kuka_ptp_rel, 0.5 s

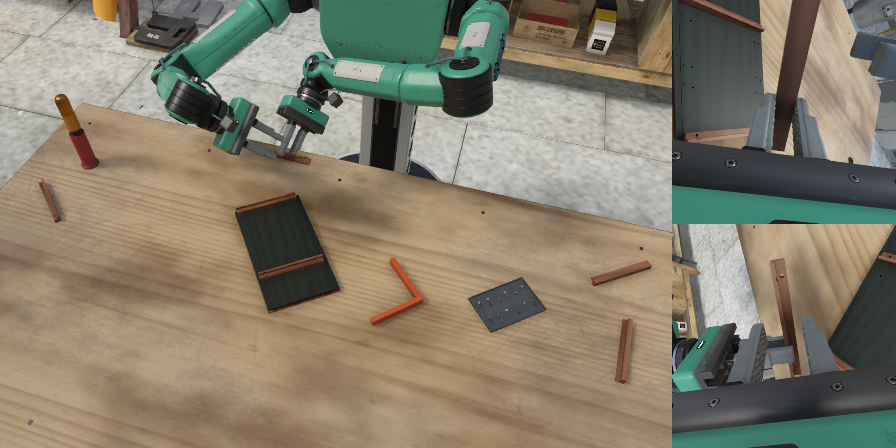R joints 65 35 -44 90 -66 96 -12, 584 -122 272, -30 71 -64, 83 -14 -54, 33. L joints 101 3 -105 117 38 -89 -19, 529 -116 206, 82 -15 -55, 30 -71 64, 16. Torso joints 563. Base. Camera 1424 278 1122, -61 -19 -77, -30 95 0

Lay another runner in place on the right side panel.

R: PTP_REL {A1 -1.19, A2 -0.37, A3 -0.82, A4 1.73, A5 -1.36, A6 -1.80, A7 1.13}
L: PTP_REL {A1 0.04, A2 0.07, A3 0.01, A4 0.03, A5 0.03, A6 0.03, A7 -0.03}
L: GRIP(0.2)
